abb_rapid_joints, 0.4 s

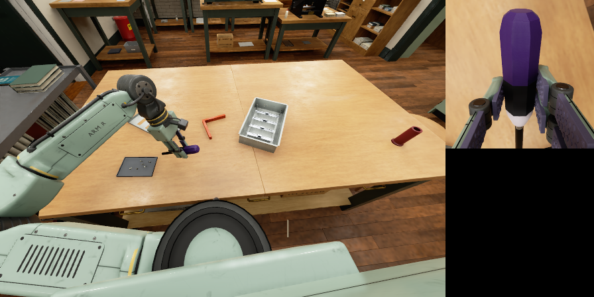R joints -85 94 78 123 -115 -92 -107, 568 93 882, -10 -25 -96, -92 39 -1, 30. Torso joints 611. Base. Head -8 54. Camera 228 -10 1331, 58 -8 -81, -14 -99 0
MoveAbsJ [-84.5,94.5,78.1,122.7,-115.3,-92.5,-107.5], vmax, fine, tool0;
g_MoveTo 30.1;
Set_torso [611.4];
Set_base [0.0,0.0,0.0];
Set_head [-7.9,53.9];

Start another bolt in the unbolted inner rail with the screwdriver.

MoveAbsJ [-90.9,92.3,82.3,128.0,-106.0,-93.0,-101.4], vmax, fine, tool0;
g_MoveTo 0.0;
Set_base [0.1,0.2,0.0];
